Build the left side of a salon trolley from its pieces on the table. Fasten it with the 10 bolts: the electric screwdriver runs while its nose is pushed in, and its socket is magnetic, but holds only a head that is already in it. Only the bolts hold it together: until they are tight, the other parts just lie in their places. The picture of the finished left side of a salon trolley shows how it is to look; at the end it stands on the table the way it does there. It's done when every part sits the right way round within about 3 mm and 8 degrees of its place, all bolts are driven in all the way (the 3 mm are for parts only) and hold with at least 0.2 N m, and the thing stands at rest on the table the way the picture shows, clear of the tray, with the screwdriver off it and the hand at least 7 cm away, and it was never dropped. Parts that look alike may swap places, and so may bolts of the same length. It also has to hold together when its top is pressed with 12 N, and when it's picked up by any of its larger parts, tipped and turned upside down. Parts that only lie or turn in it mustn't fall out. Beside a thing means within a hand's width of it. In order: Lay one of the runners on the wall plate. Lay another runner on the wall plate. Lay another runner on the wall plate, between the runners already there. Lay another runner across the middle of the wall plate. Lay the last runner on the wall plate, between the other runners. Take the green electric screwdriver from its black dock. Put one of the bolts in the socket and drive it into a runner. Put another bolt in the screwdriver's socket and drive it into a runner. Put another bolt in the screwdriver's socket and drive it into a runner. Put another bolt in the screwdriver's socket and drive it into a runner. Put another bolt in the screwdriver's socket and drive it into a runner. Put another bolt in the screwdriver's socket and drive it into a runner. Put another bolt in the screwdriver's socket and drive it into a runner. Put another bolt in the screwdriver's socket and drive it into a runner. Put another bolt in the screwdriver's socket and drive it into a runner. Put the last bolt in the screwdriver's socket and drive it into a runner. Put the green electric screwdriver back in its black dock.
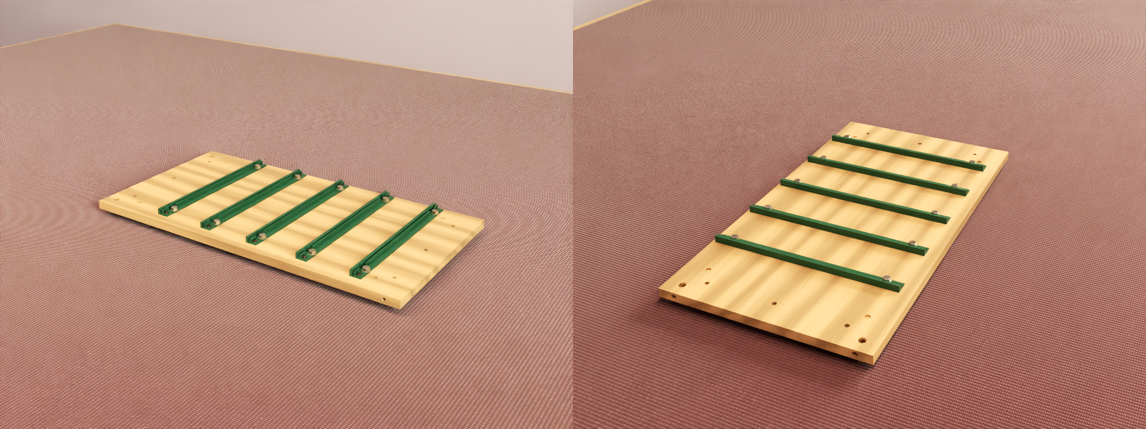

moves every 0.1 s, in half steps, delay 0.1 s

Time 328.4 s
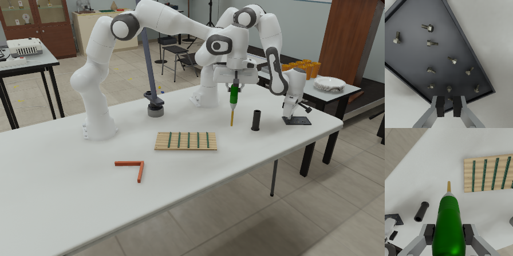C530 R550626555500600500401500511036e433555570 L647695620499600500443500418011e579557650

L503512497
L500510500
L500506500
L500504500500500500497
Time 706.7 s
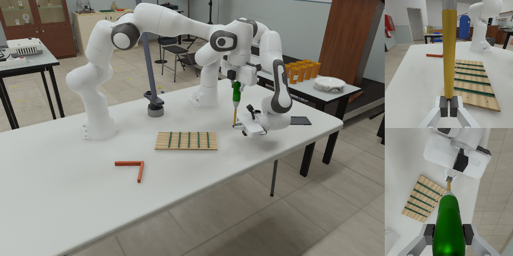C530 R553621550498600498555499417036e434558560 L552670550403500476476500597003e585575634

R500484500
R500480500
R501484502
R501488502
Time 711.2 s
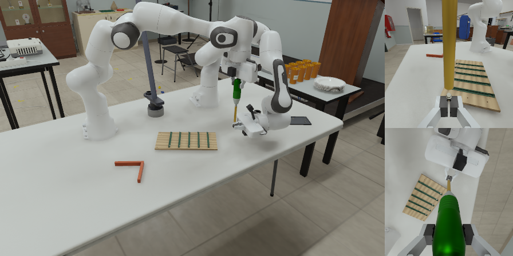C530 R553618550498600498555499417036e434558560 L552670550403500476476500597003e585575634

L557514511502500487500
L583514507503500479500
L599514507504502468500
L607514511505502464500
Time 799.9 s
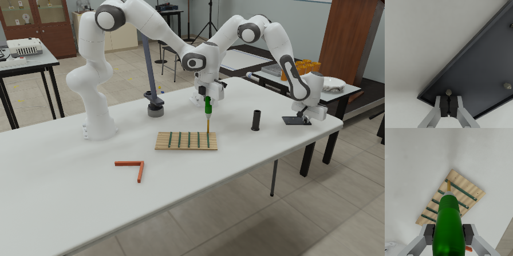C530 R522649575499600498556499417036e417543569 L669697614499600500435499576002e584570638

hold
hold
hold
R500508500
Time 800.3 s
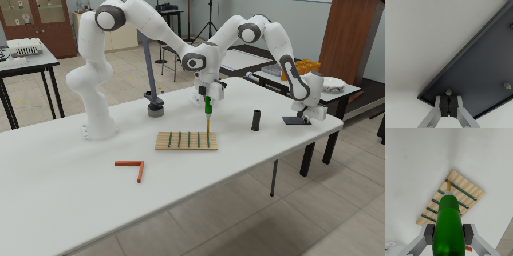C530 R522649575499600499556499417036e417543569 L669697614499600500435499576002e584570638

hold
hold
R497508500
hold
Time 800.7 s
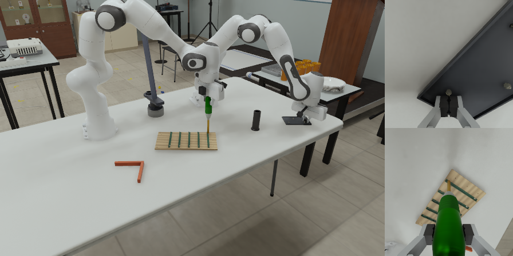C530 R522649575499600498556499417036e417543569 L669697614499600500435499576002e584570638

hold
hold
R500508500
hold
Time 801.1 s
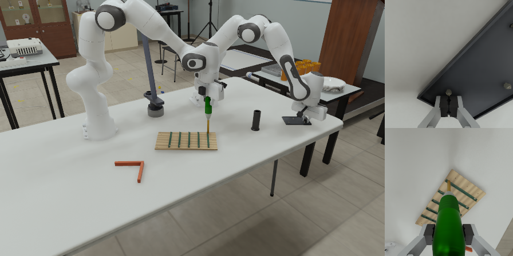C530 R522650575499600498556499417036e417543569 L669697614499600500435499576002e584570638

hold
hold
hold
hold
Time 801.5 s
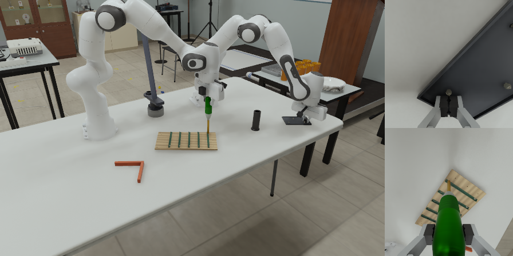C530 R522650575499600498556499417036e417544569 L669697614499600500435499576002e584570638

R497508500
hold
hold
hold
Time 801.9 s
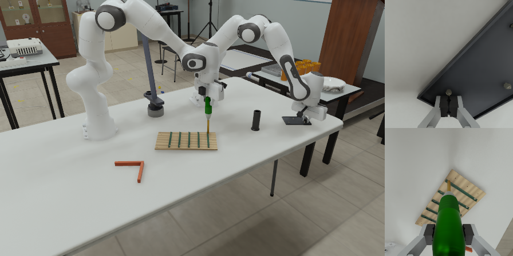C530 R522650575499600498556499417036e417543569 L669697614499600500435499576002e584570638

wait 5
Le494502490
hold
hold
hold
hold
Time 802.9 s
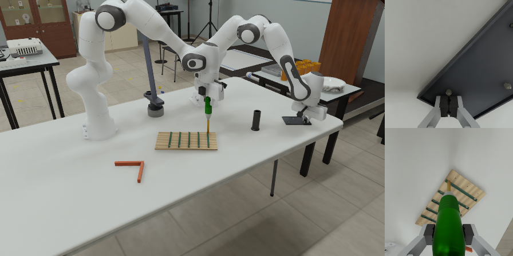C530 R522650575499600498556499417036e417543569 L669697614499600500435499576002e583570636

hold
hold
hold
hold
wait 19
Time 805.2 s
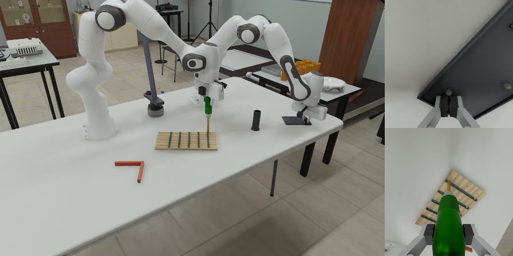C530 R522650575499600498556499417036e417543569 L669697614499600500435499576002e583570636

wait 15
R500506500 L500492500
R502500499 L500468500
R507498505495500504500 L500438500
R520500523486500512500 L497412500500502503500
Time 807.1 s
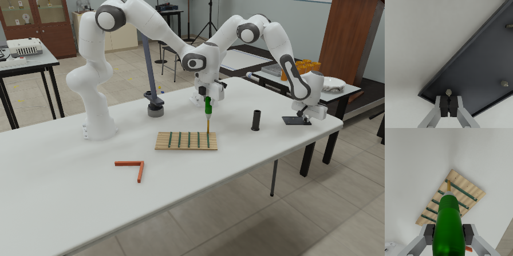C530 R522649575499600498556499417036e417544569 L668695614499600500435499576002e582569637

R533504538480500520500 L492398499499502508500
R540506540479500521500e569548504 L486390493496506517500
R541508538481500521500 L481388487493508525500
R543512537480500520500 L477390483494508529500
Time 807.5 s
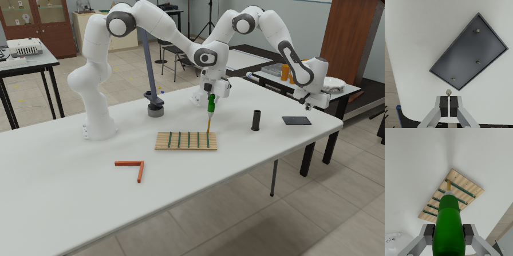C530 R528650581485598485556496417036e428550570 L667675614494600499437497577002e575558642

R541516538480498520500 L472392480494508529500
R537518537479498518500 L466392479491508529500
R530508532483500514500 L463394479491508529500
R520480520491500505500 L458400476491508529500
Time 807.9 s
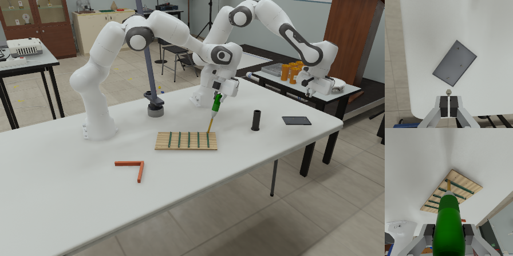C530 R536652588468590470557493418036e443565576 L661652610475597494443490581002e571552649

R513446500500500497500 L449408465489508530500
R516418473509500489500 L438416459488508529500
R521410450515500484500 L426426451488508529500
R525414428518500481500 L413438446488508529500
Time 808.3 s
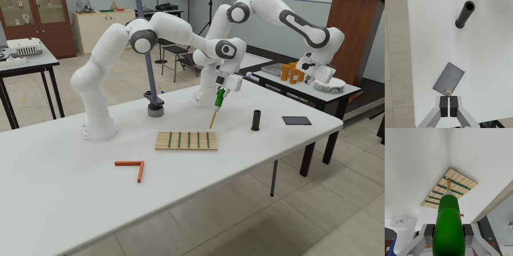C530 R539644588469590469557491418036e444566577 L651633604456589490450485585002e568548652

R527422421518502481500 L408450442488508529500
R529430417518502481500 L405462439488508529500
R529434417518500481500 L405474436488508529500
R529438414518500481500 L405486436488506529500
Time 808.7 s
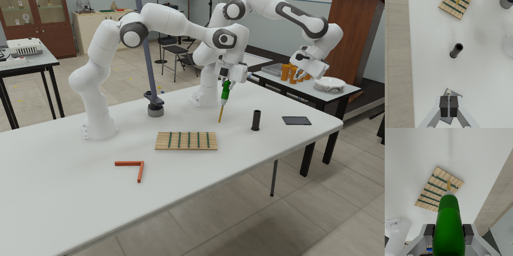C530 R544628573481596481556495417036e437558570 L632622592439578486457483589002e564546653

R529442417518502481500 L405498436487506527500
R527448427517502483500 L404510438487506527500
R521466442514500485500 L404522438485506529500
R514496464508500491500 L409534441485504529500
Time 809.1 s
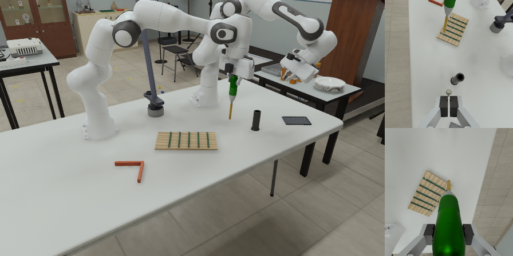C530 R550616556494600494555498417036e434557563 L613621580425564483465484592002e561545652

R507516481 L413544443487504527500
R503514495 L420558447487504527500
L428570454485504526500
R500498500502500499500 L441584459485502526500
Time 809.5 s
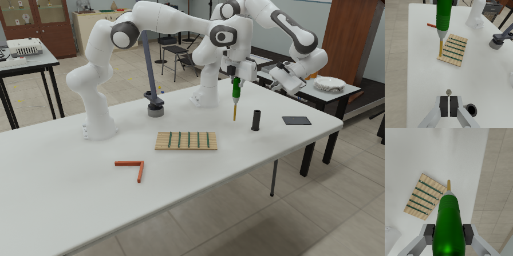C530 R552617550498600498555499417036e434557560 L595629568414547480471487595002e562547646

L445592461484502527500
L448600468485500526500
L448598474485500526500
L445596476485500526500
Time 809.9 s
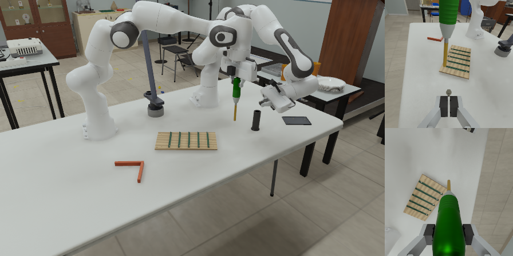C530 R552617551499600498555499417036e433557560 L583648560406528478475492597002e569557637

L437588476485500526500
L427570473485500526500
L420552474487500522500
L424532479493500514500
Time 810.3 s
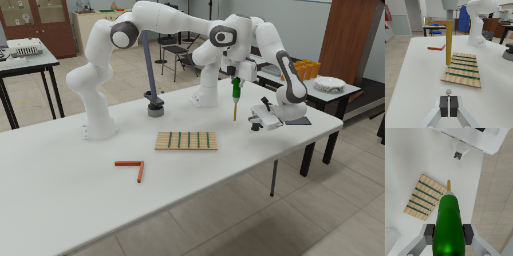C530 R552617550499600498555499417036e433557560 L569665555403507477477498597002e575570628

L432514482
L444504485
L461502489500498500500
L480500496
